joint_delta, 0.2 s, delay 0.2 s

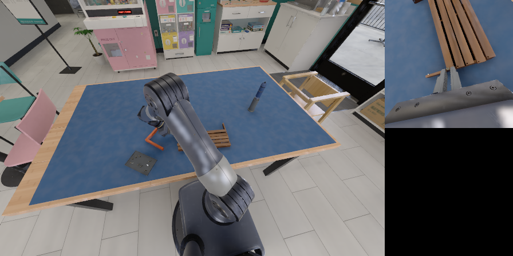R joints -32 54 78 -28 73 145, 476 146 33, -6 -57 -82, -99 14 -2, 11. Torso joints 430. Base. Camera 14 139 687, 59 -12 -80, -20 -98 0

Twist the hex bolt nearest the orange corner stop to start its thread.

R504489507506494494501 B500500500
